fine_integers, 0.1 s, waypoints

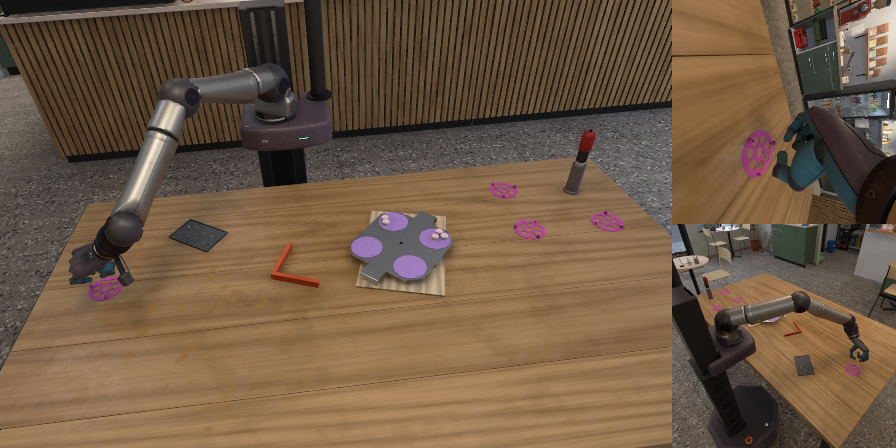R 555 -469 58, -49 -17 -85, 33 -94 0, 7, tips 18 31 106, 18 63 108, 6 43 74, -10 40 66, -21 39 60. Base. Camera 1453 87 877, -78 5 -62, 10 99 -4
55473,-46916,5835,29003,4908,-8148,682,1750,3128,10615,1769,6315,10781,647,4305,7419,-1009,4003,6608,-2150,3901,5967,0,0,0

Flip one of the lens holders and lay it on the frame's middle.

56660,-46489,2269,27673,4521,-11158,707,1750,3087,10496,1746,6332,10653,645,4315,7441,-954,4034,6521,-2080,3915,5888,38,-52,2
